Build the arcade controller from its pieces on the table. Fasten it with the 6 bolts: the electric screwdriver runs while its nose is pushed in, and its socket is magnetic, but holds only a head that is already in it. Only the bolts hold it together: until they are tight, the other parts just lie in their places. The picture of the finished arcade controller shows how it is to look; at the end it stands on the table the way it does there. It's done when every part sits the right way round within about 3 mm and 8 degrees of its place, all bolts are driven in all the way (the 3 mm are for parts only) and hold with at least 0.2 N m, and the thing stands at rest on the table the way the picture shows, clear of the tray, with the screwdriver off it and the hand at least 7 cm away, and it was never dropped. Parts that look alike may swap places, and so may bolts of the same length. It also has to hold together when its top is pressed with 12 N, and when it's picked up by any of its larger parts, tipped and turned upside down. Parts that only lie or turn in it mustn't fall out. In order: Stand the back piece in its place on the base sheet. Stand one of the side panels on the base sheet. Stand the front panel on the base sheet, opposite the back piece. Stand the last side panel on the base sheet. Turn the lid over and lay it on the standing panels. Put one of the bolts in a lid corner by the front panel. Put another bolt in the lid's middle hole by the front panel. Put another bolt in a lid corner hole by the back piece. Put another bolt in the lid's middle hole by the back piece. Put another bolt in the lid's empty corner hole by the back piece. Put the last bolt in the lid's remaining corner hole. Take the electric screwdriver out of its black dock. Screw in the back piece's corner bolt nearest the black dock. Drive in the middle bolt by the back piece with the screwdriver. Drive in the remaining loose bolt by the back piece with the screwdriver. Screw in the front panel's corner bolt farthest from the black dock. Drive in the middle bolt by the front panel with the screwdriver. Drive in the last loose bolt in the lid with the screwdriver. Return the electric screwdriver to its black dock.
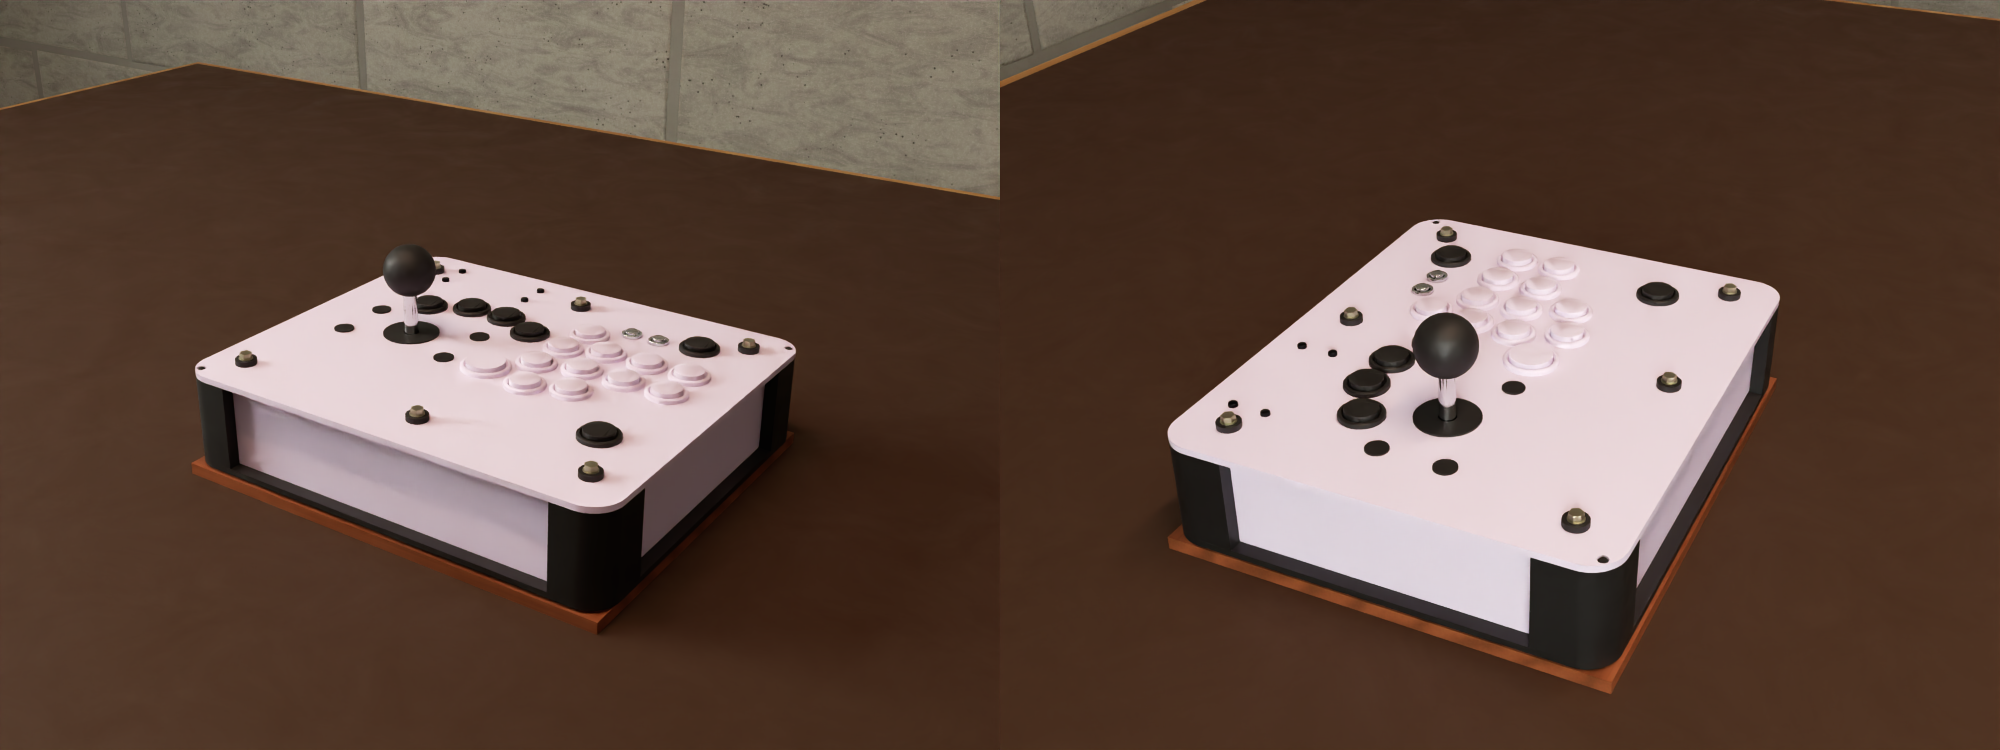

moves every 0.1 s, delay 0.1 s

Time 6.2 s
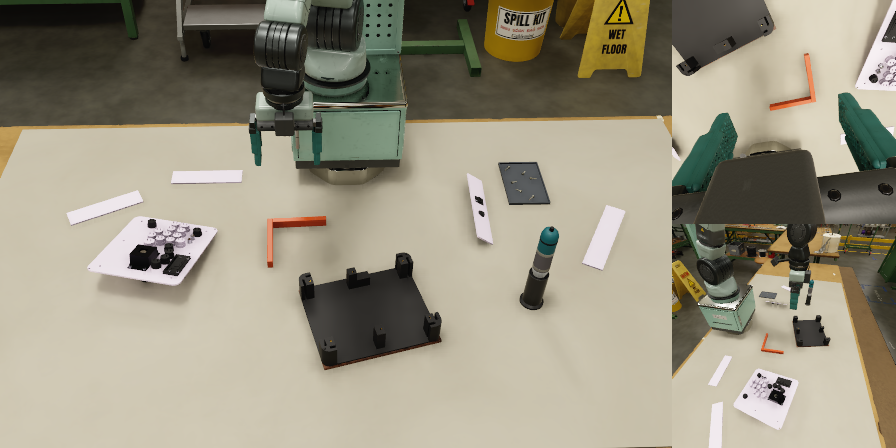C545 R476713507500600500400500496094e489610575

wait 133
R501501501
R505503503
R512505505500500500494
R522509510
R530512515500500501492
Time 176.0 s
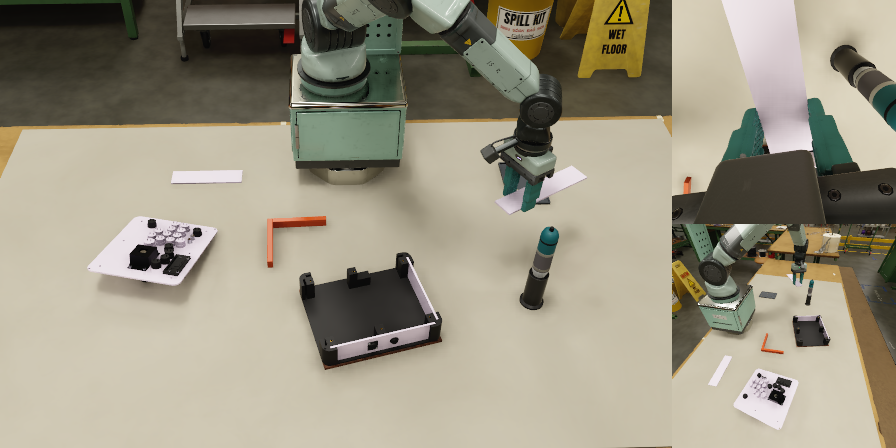C545 R584746518500600499550499413042e521639538

R445497497500521500500
R444500497500523501500
R446502497501525501500
R447504496501526500500
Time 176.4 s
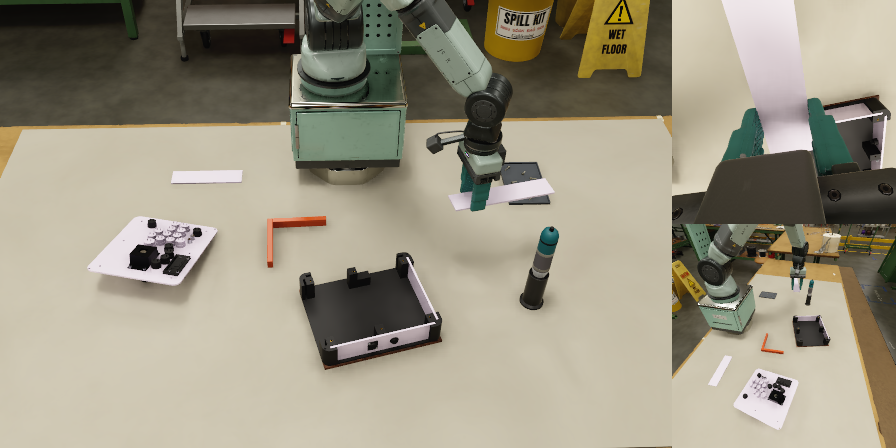C545 R561745517500600499521499402042e508630544

R446505494500528500500
R447507492500528500500e478494506
R447510489500529501500
R446514486500531501500
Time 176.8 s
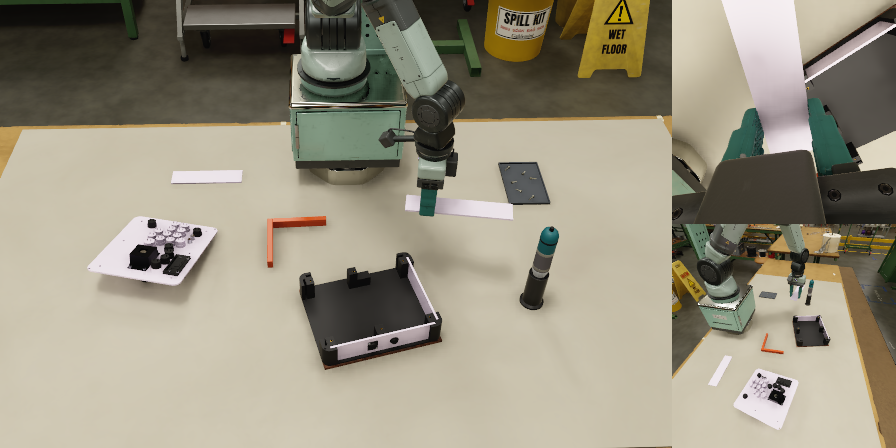C545 R540747514500600500482500402042e499625548

R448516483500531500500
R450518480500530500500
R452518477500530500500
R454518475500529500500
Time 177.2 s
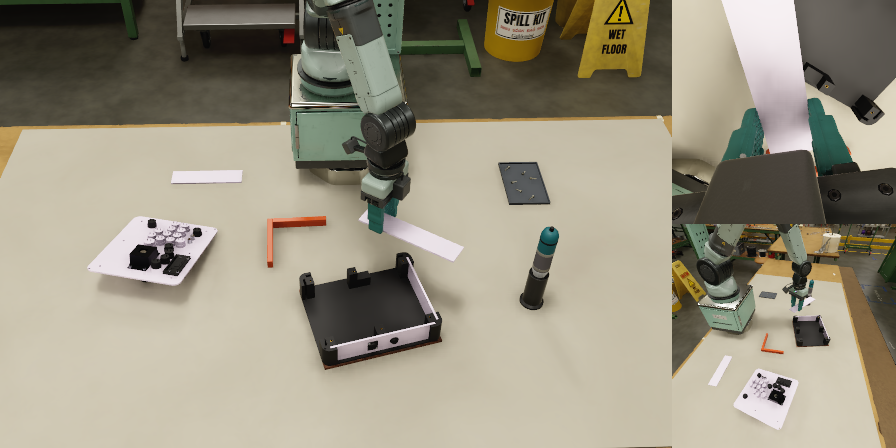C545 R518753508500600500442500418042e492627545

R455517473499527500500
R455518470499525501500
R459517472500522501500
R461517474500520500500
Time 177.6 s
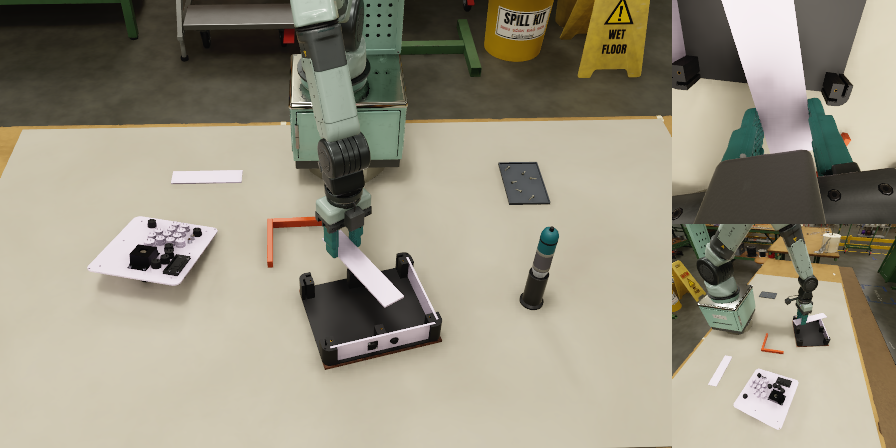C545 R497762495500600500413500451042e482636537

R470516480499516500500
R478516485499511500500
R487515490500507500500
R493511495
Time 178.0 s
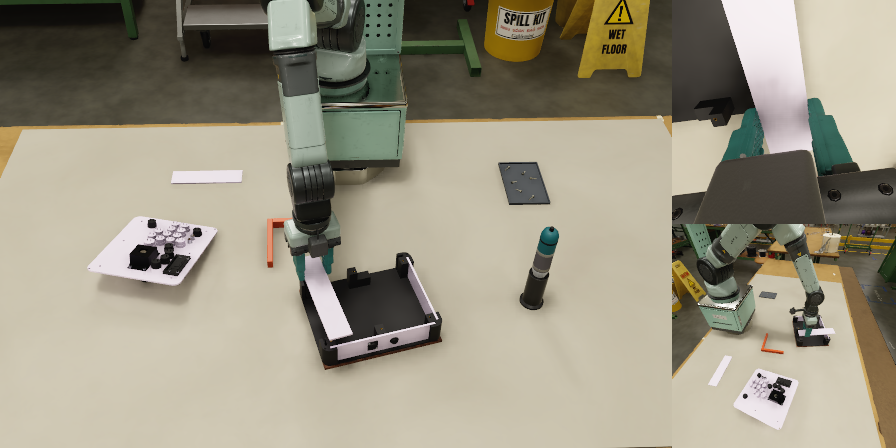C545 R486768488500600500405500468042e478642533

R498506499
R500502499
hold
hold
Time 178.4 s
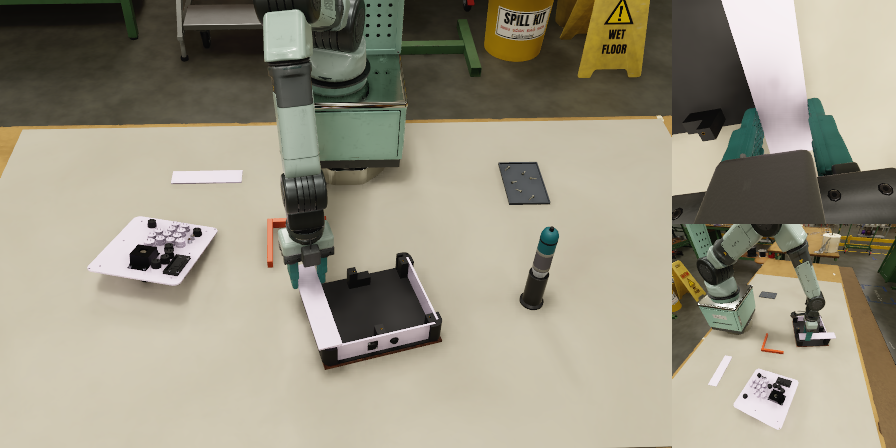C545 R484771486500600500404500471042e477644531

hold
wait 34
R500502500
R500506500
R500510499
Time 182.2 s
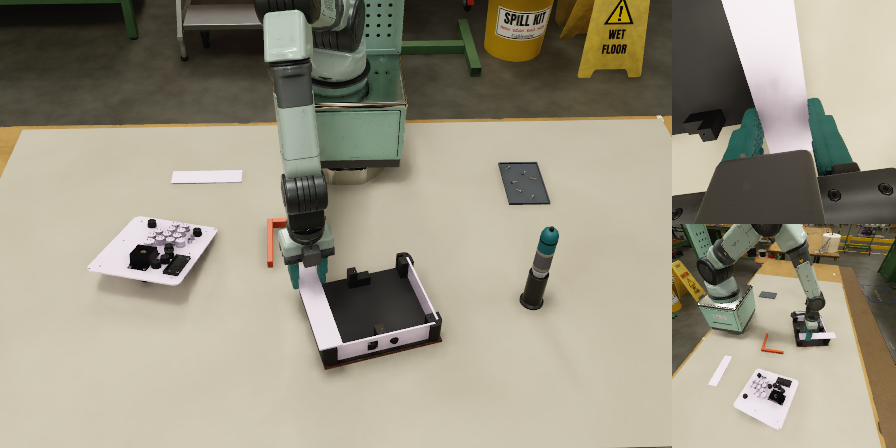C545 R484771486500600500404500471042e477645531

R500513499
R500514499
R500513500499500500500
R500509500
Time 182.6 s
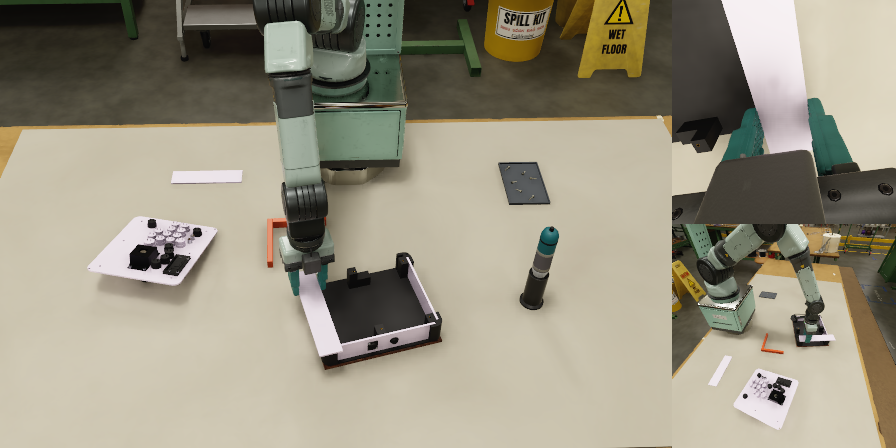C545 R484776486500600501404500471042e478648529

R501505500
R501503500
hold
hold
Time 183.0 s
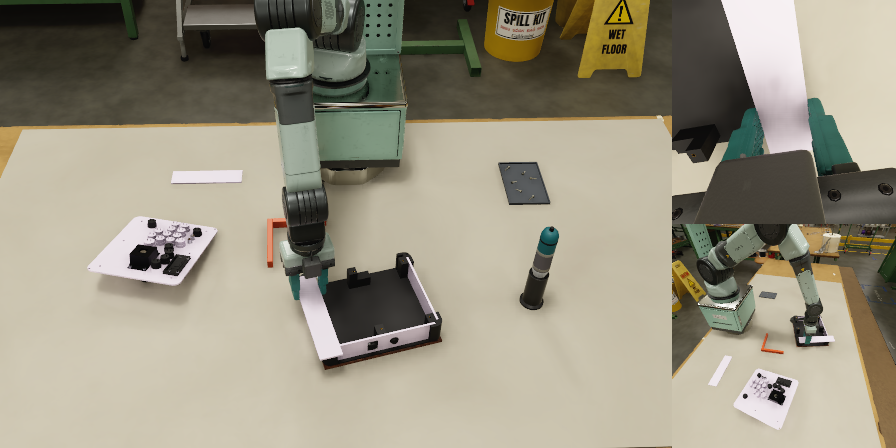C545 R484779486500600499404500472042e478650528

hold
hold
R500501500501500500517
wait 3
R500500500
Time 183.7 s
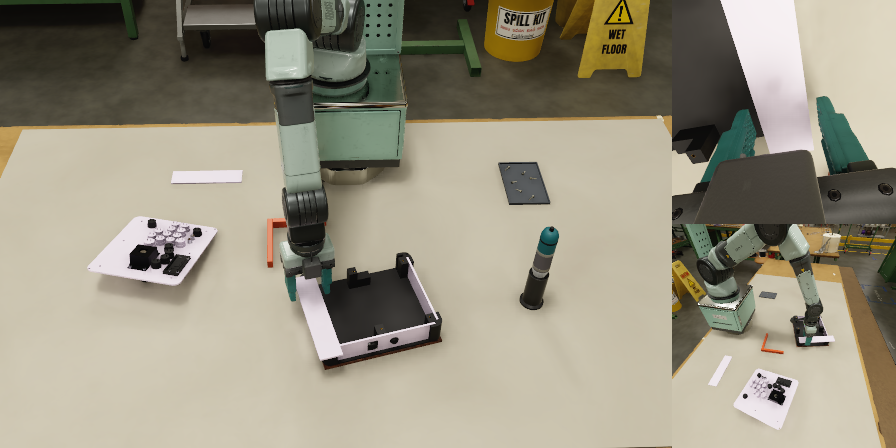C545 R484779486500600499404500472059e478650528

R500500500501500498500
R500500500502500495500
R499500500503500491500
R499500500504500486500
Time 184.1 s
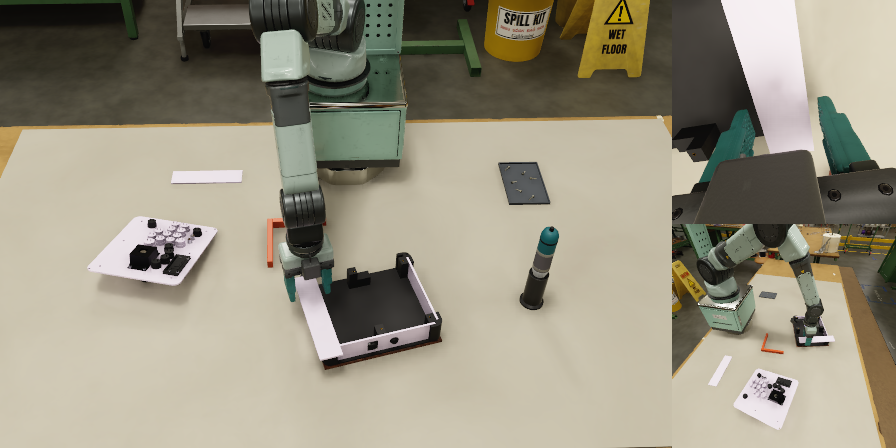C545 R484779486505600501404505472059e472652528

R500499501506500481500e443524510
R500498500507500476496
R500498500507500474500
R500499500508500473490
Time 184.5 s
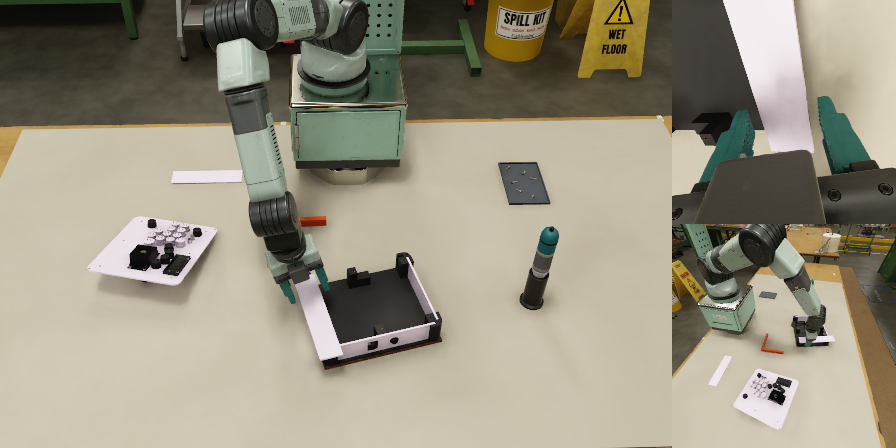C545 R484779486532594510410534473059e449664533

R500500500508500473500
R499499500507500473494
R500499500507500473500
R501500500508500473492
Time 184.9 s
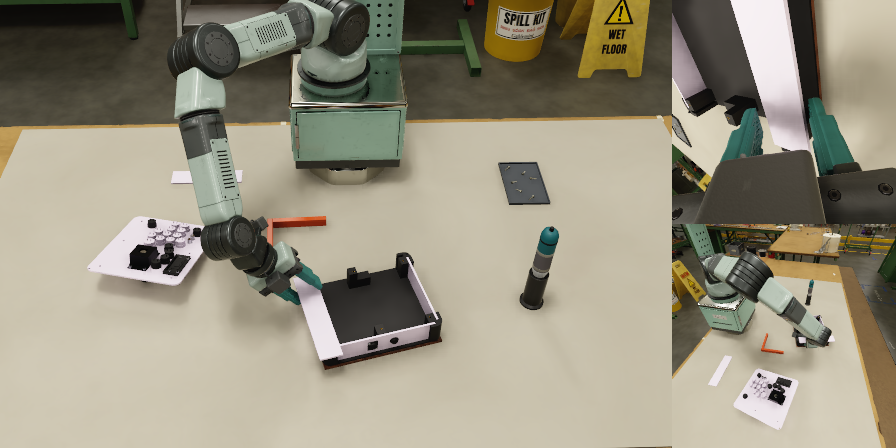C545 R484778486565574519429568478043e435684536

R501501501508500473500
R500501501508500473495
R501500500508500476500
R501500500507500479500
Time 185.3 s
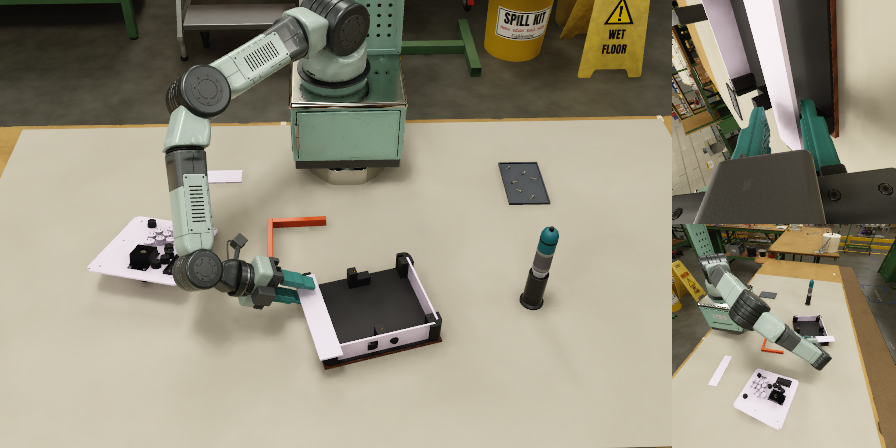C545 R484778486585547525455588486030e433702537

R501500500505500484500
R500500500503500489469
R500501500502500494500
hold
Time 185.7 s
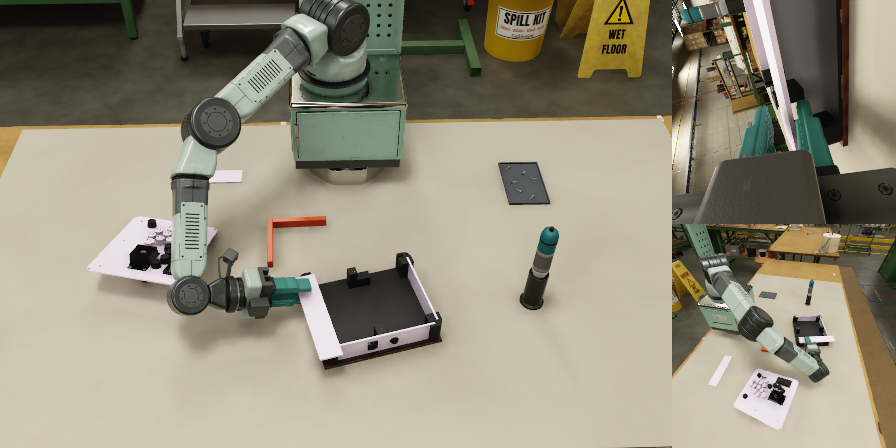C545 R484778486594522528479598493010e437718536

hold
R500501500500500500500
hold
hold
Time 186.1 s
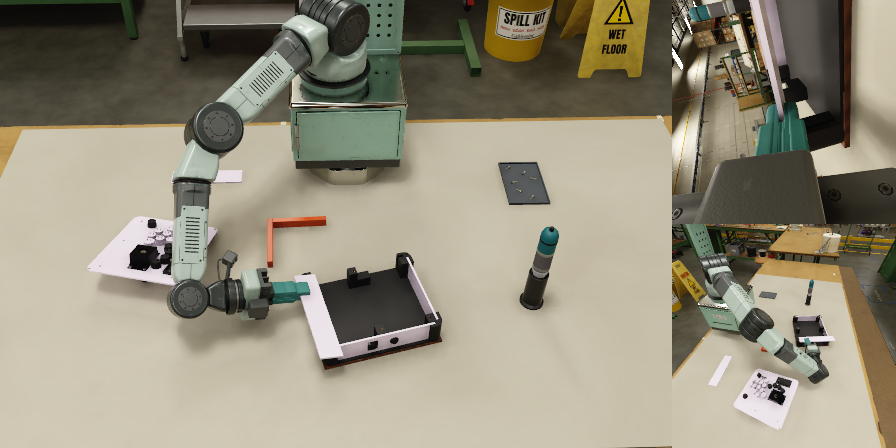C545 R484777486594520528481598494003e438719536

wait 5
R500500500
R500497500
R500493500
R500487501498499501500
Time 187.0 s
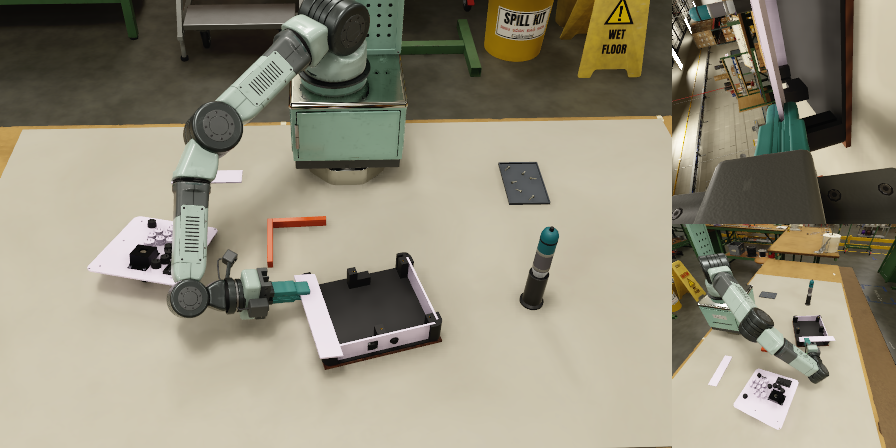C545 R484777486594520528481598494003e437718536

R501483503494498503500
R502482504489497506500
R503482505484495509500
R505484506477492512500e486456510
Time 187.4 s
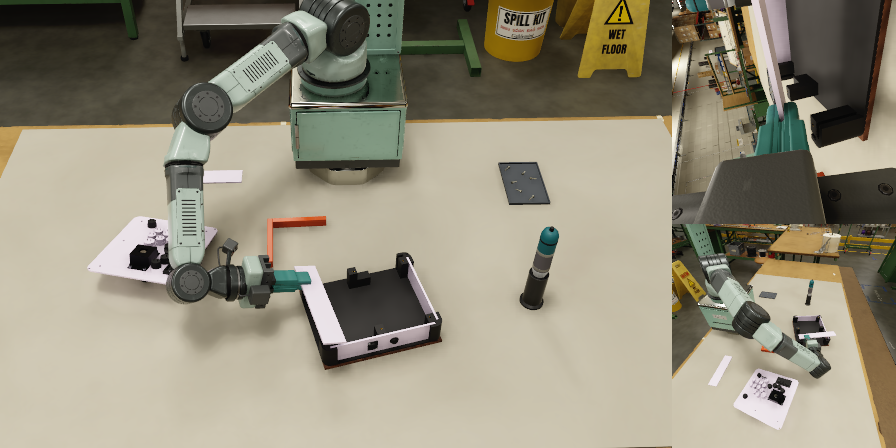C545 R485769488591532528474594479003e432704539

R505488507474489513500
R504491507472487515500
R504494507473485516500
R503495507473483516500
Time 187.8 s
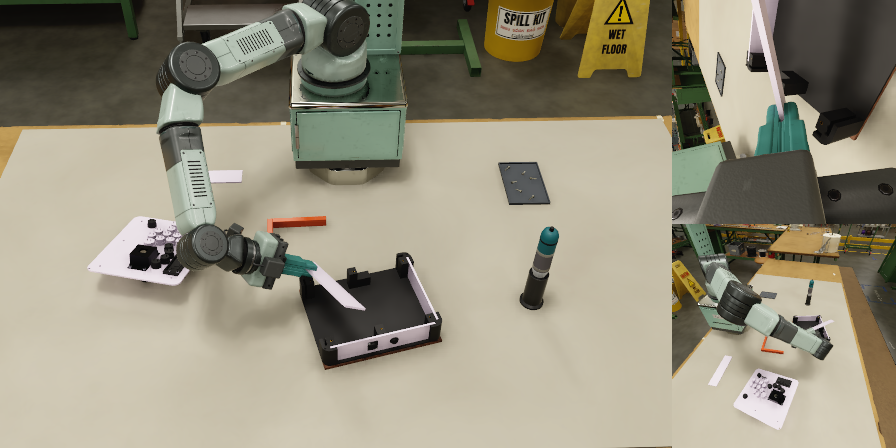C545 R487766490579556526464575445003e428690542

R503496507475482516500
R504497507476480516500
R505498508477478517500
R504498508479478518500
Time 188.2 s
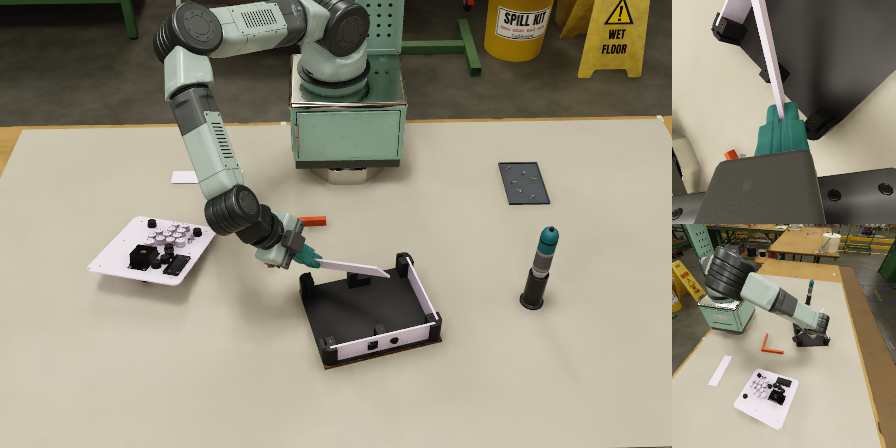C545 R489764494553583519473537411003e432668544

R503498507482477518500
R504498507483475519500
R504499508485475519500
R503499508487476519500e538467494
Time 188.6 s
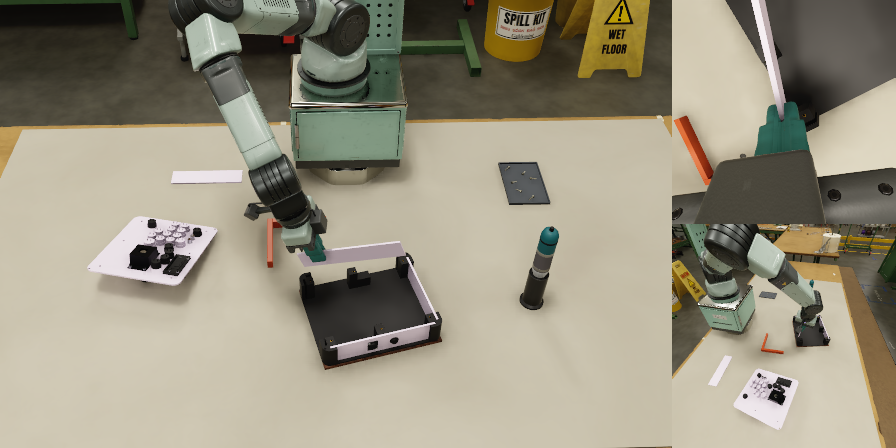C545 R490764496527596510496512401003e441655543

R503501507490477518500
R503503506492480515500
R502506504495486511500
R501509502497492507500
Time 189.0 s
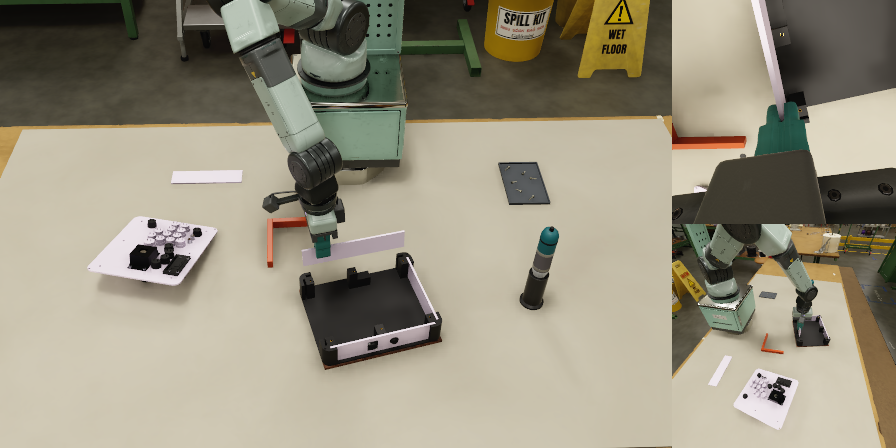C545 R491765499502600501525500403003e456644541

R500510502499496504500
R500508501
R500505501
hold
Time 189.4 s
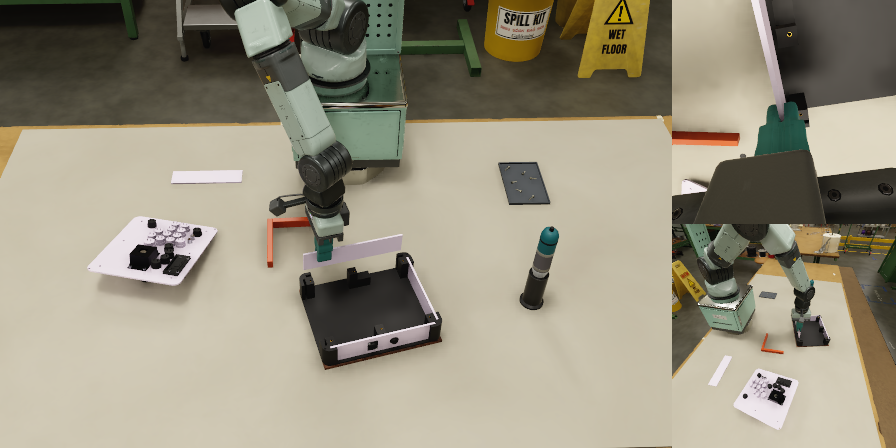C545 R491768500497600499530500405003e462643538

R500501500
hold
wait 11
R501502500
R501504501499500500500
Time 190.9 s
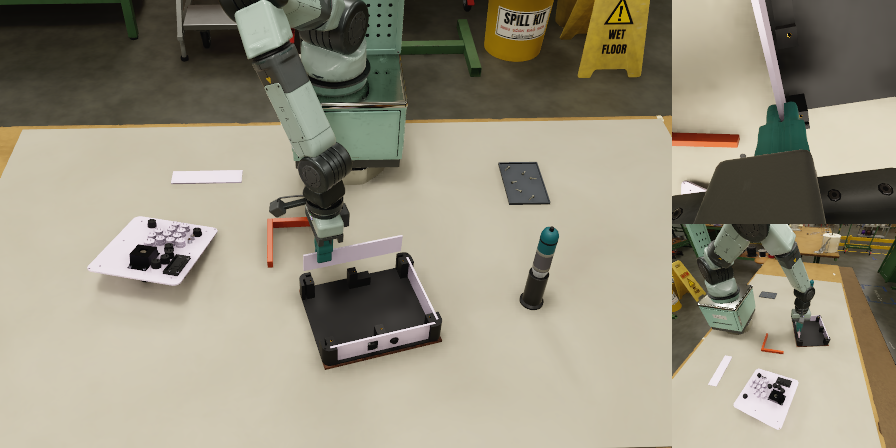C545 R491769500497600499530500405003e462644537

R501506501499500501500
R500505501
R500505500500500501500
R500503500
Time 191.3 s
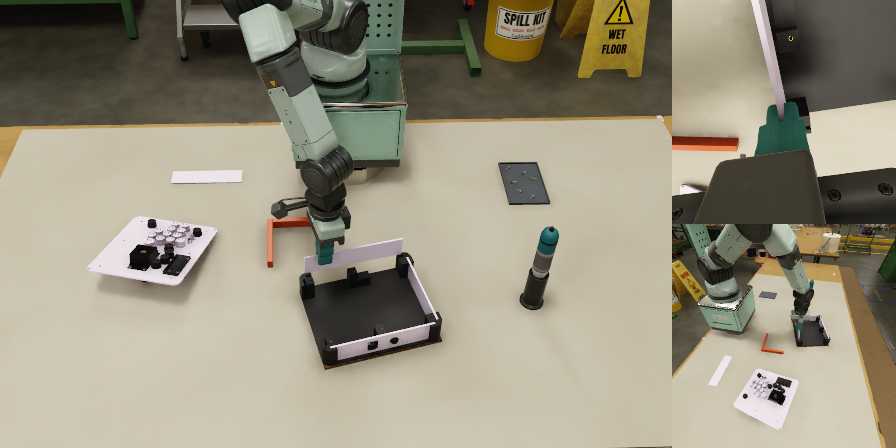C545 R492771500496600499530500405003e464645536

R500502500499500501500
R499502500499500502500
R500503500
R500503500500501502500
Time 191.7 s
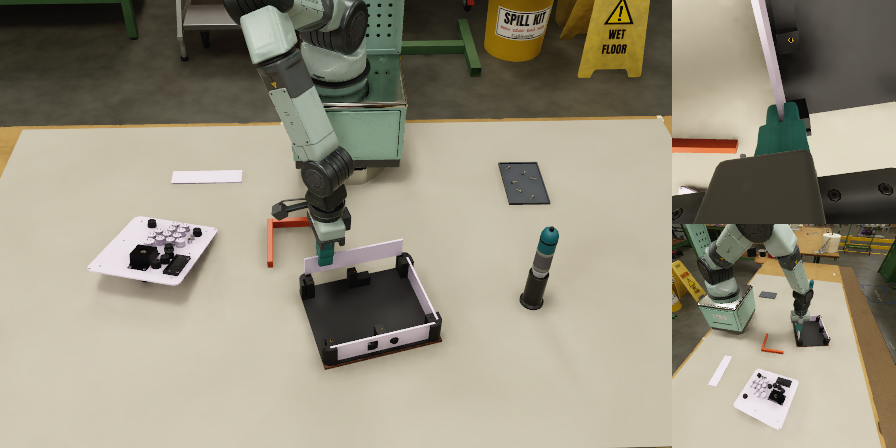C545 R492772500496600498531499405003e465645535

R500502499500502501500
hold
R500501499499502501500
hold
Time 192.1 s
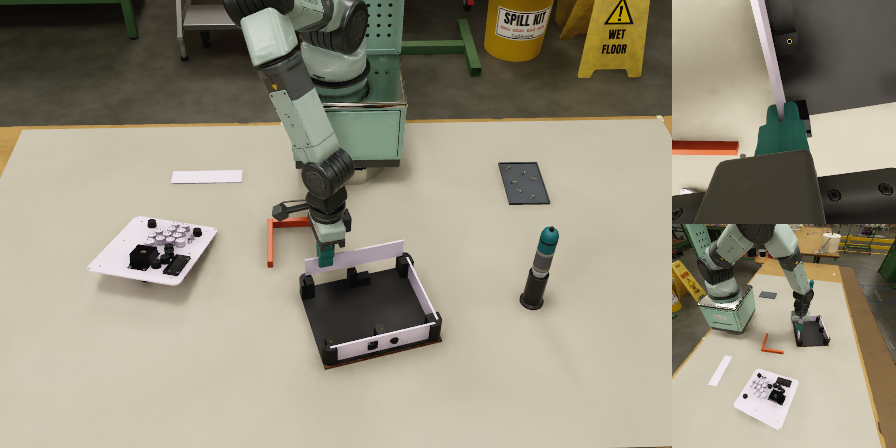C545 R492772500496600498529500404003e465645535

R500501500500502502500
R501500500500502501500
R501500500
R501501500500501499500
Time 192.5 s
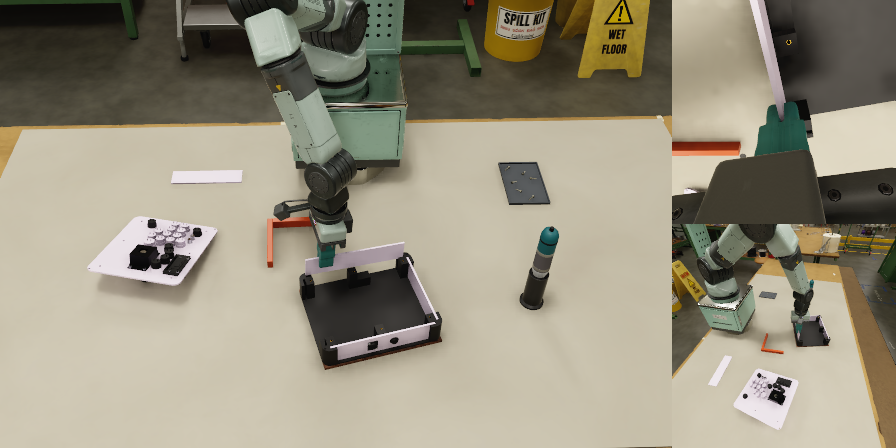C545 R492773500494600498527500404003e466645534

R501502500500500499500
R501502501500500499500
R501502501500500498500
R501502502
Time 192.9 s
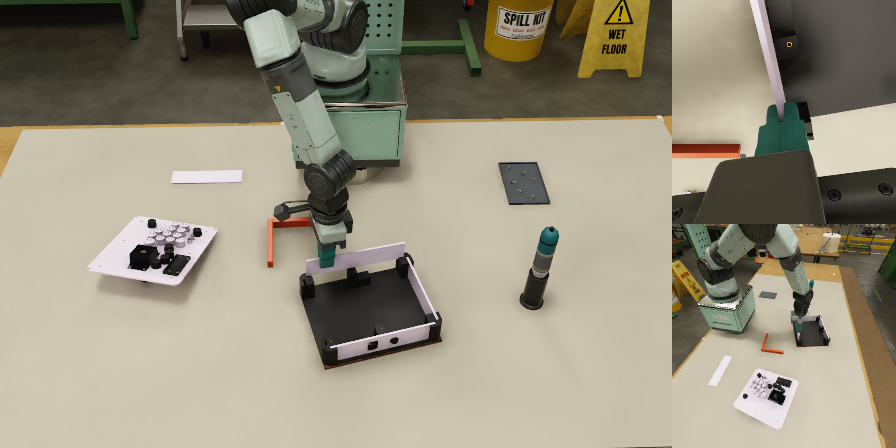C545 R492773500496600498527500404003e466646534

hold
hold
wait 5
R502502501501500498500
hold
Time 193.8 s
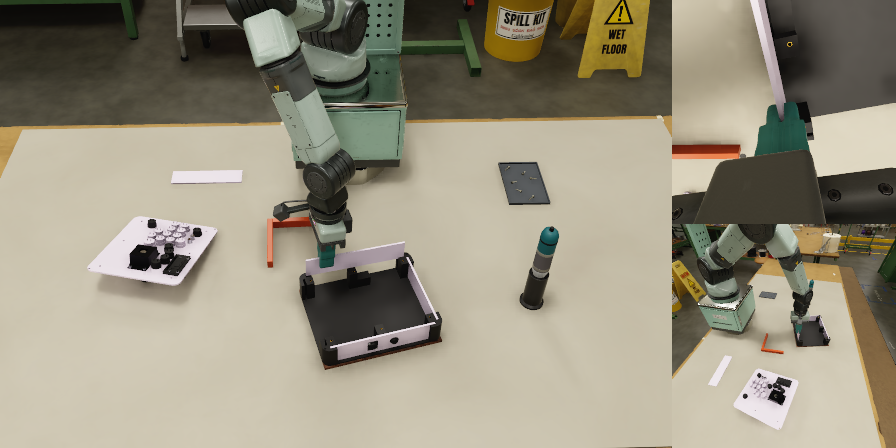C545 R492773500496600498527499404003e466646535

hold
R502503500
R502502500501499498500
R502502499
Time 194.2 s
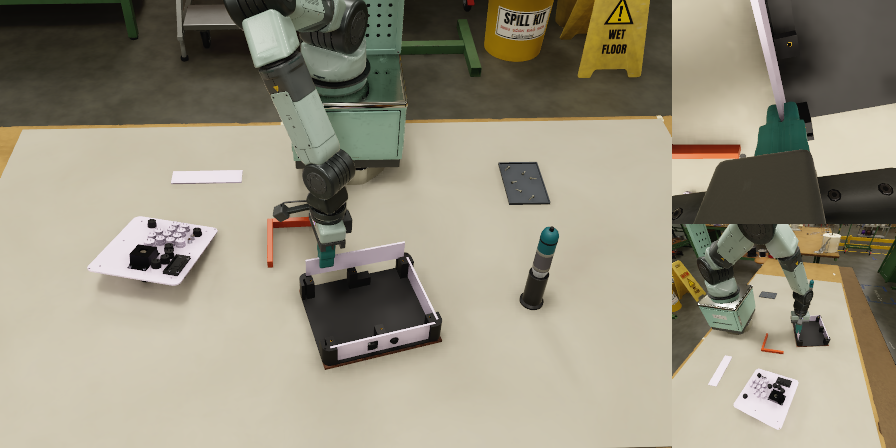C545 R492773500496600499528500404003e465646534

R502502499500499499500
R503502499500499499500
hold
R502502500500499499500
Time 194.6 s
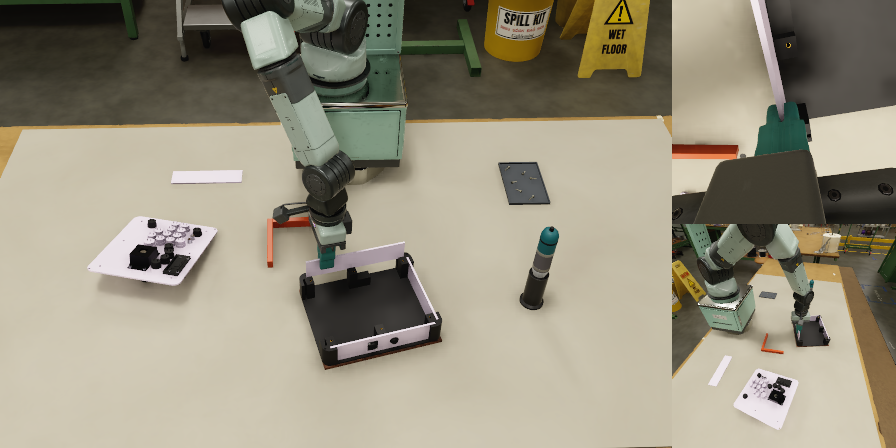C545 R493773500497600499529500404003e465647534

hold
hold
R501500501500500499500
hold
hold
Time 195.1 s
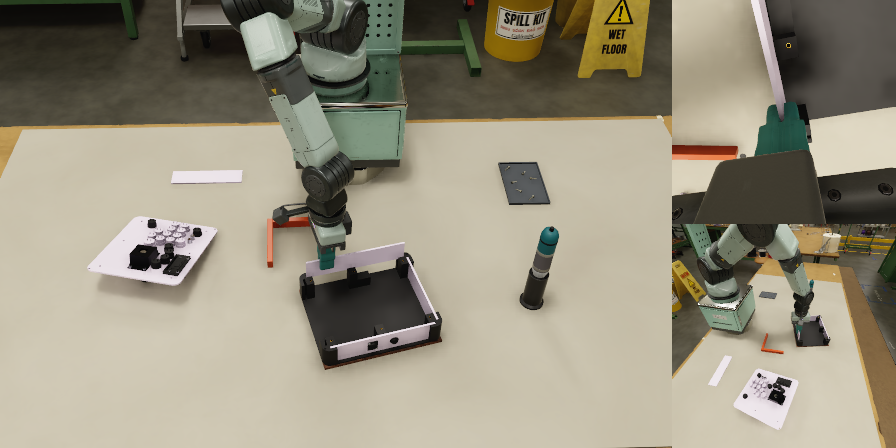C545 R493774500497600499529500404003e464647534

hold
hold
Re517493498
R501501501
R501503500500500499500
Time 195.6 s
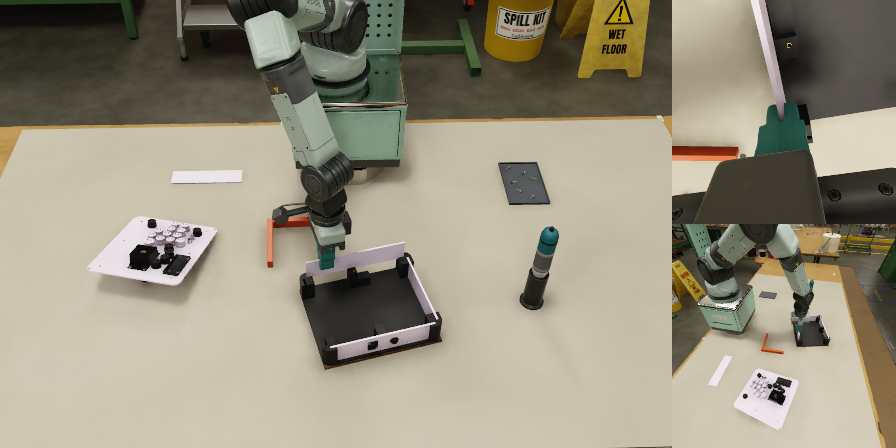C545 R493774500498600499529500404003e469645534

R500505500
R500506500
R500506500
R500506500
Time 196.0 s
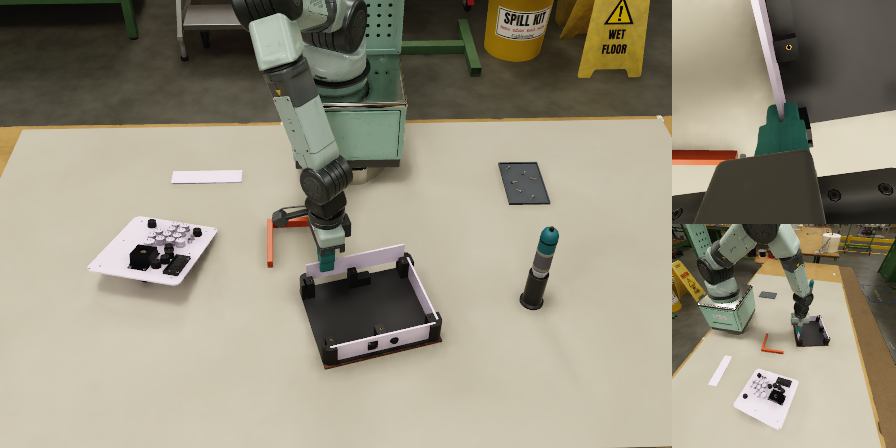C545 R493776500498600499529500404003e469646533

R500506500
R500506500500500499500
R500506500
R500506500
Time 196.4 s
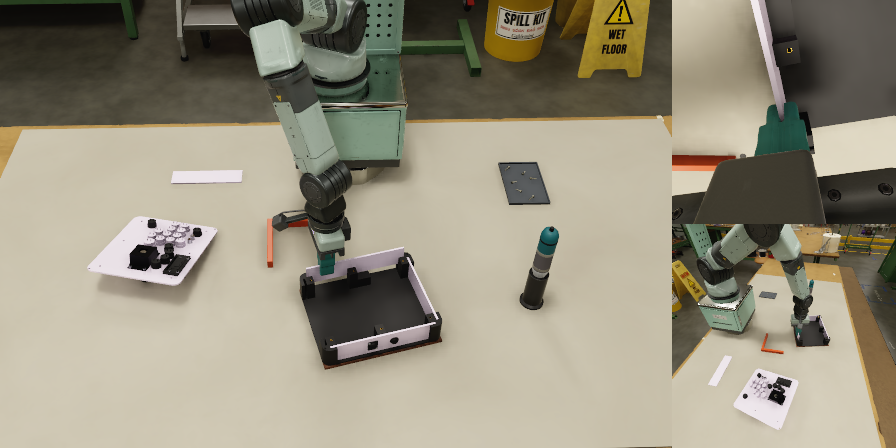C545 R493778500499600499529499404003e469648532

R500506500
R500505500
R501505500
R501506500
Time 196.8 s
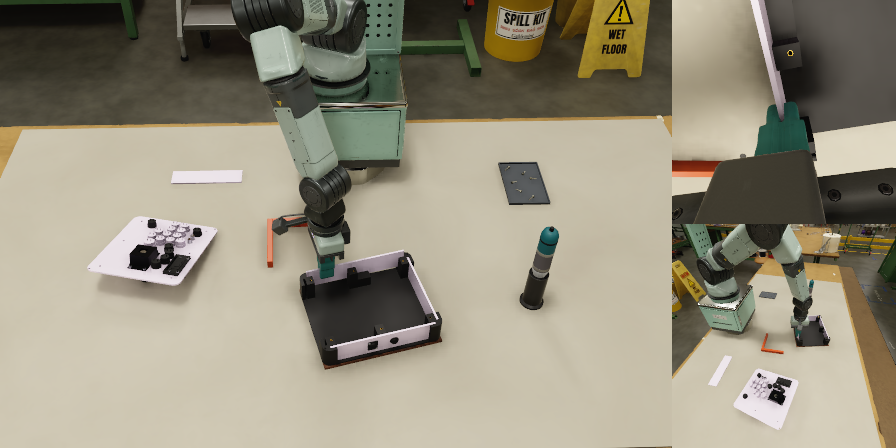C545 R493781500499600499529499404003e469650530

R501506500
R501506500
R501506500
R501506500
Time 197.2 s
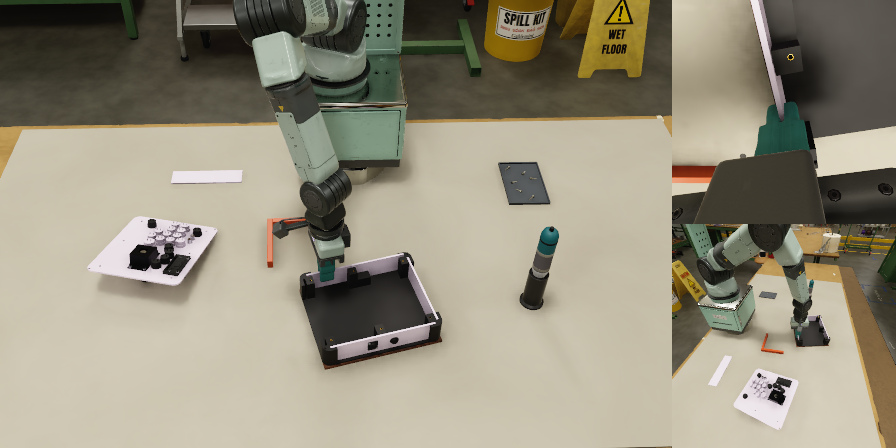C545 R493784500499600499528500404003e470652529

R501504500
R500500500
hold
hold
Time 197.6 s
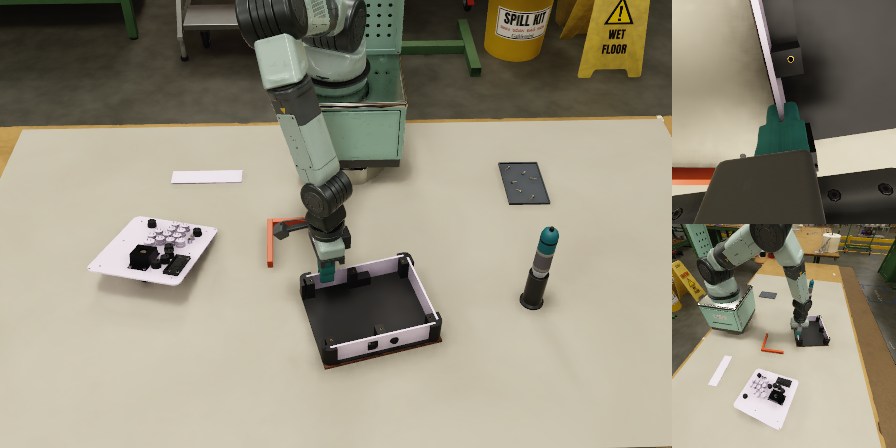C545 R493784500499600499529500404003e470652529

hold
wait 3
R501500500500500500514
R501500500500500500511
hold
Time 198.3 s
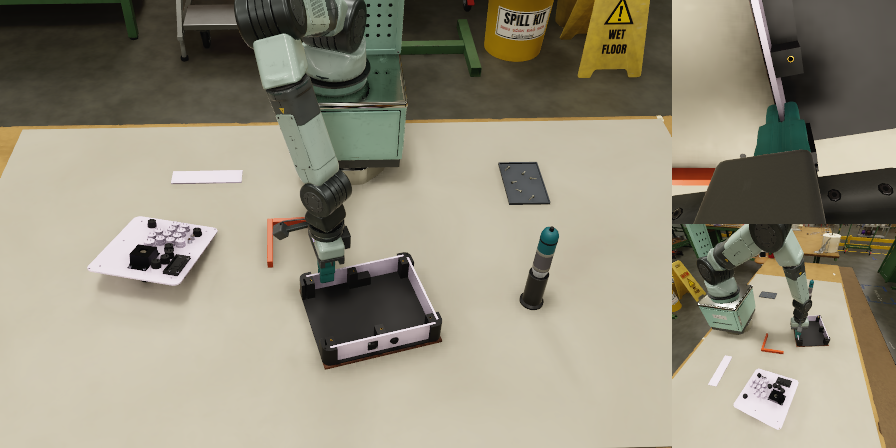C545 R493784500499600499529500404011e471652529

hold
hold
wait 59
R500498500
R500494501
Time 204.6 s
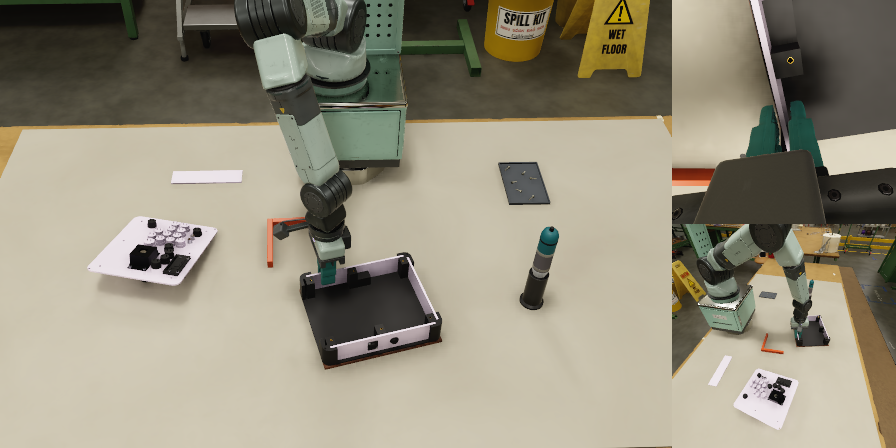C545 R493784500499600499529499404014e471652529

R499489501
R498485500500500500503
R492482502501500500500
R485482506501500499508
